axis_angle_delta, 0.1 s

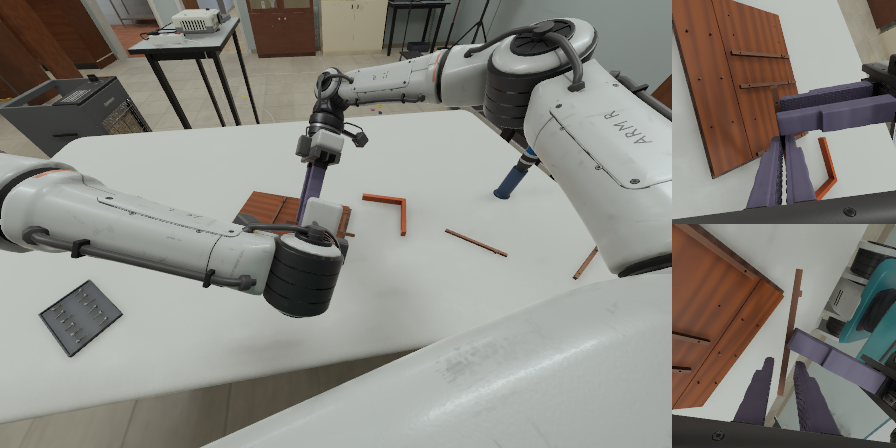R 446 -67 147, -56 46 -69, -80 -6 60, 26. L 421 -96 133, 69 -25 -68, 53 -47 71, 5. Base. Head -20 50. Camera 142 -26 493, 60 -22 -77, -34 -94 0

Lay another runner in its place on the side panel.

right position: 0.1 0.0 0.0; rotation: 0.87 0.48 0.08 0.1; gripper: 2.6
left position: 0.0 0.0 0.0; gripper: 0.0
base: 0.0 0.0 0.0
